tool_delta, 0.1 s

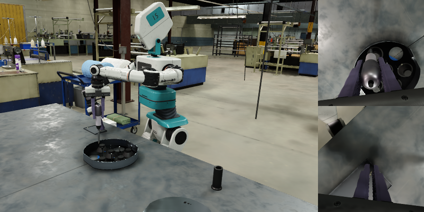R -369 620 1643, 34 94 -3, -10 0 -99, 8. L -327 447 1366, -1 100 -1, 95 1 32, 36. Base. Camera 1409, 1 27 96, 100 -3 0

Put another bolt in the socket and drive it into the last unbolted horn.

R500500500500500500501 L500500500500500500465 B500500500
